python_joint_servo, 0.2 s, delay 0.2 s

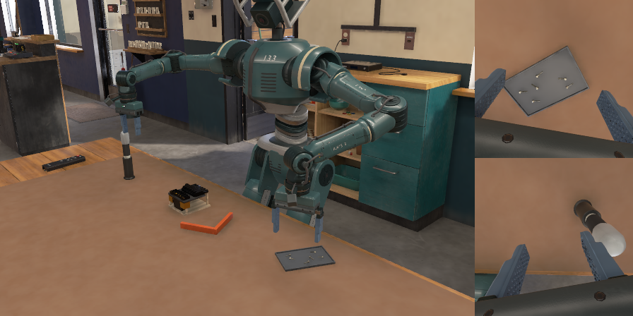R joints 78 78 -83 101 87 -86 7, 416 -430 224, 0 0 -100, 27 -96 0, 62. L joints 33 77 -52 99 76 -74 -139, 385 447 111, 0 -1 -100, 36 -93 1, 110. Torso joints 456. Base. Camera 1211 1233 722, -59 -74 -33, -77 63 -3
right.servo_j([1.364, 1.362, -1.456, 1.760, 1.515, -1.494, 0.120])
right.gripper.move(0.062)
left.servo_j([0.581, 1.342, -0.912, 1.723, 1.327, -1.289, -2.423])
left.gripper.move(0.110)
torso.move(0.456)
base.move(0.000, 0.000, 0.000)

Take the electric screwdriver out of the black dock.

right.servo_j([1.380, 1.425, -1.406, 1.603, 1.547, -1.546, 0.134])
